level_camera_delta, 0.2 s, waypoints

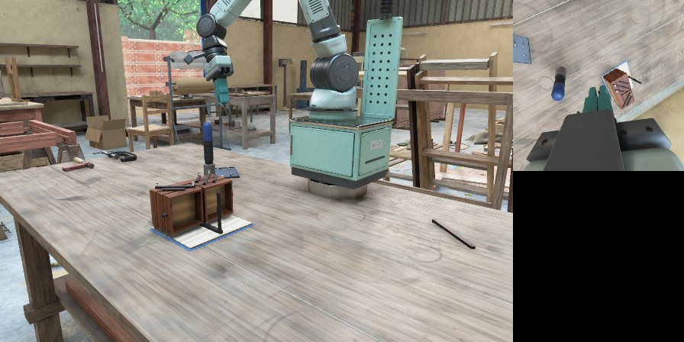R -104 84 1171, 15 95 -28, 50 -32 -80, 6. Camera 389, 0 26 97, 100 1 0

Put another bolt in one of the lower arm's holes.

R501513444492489522499
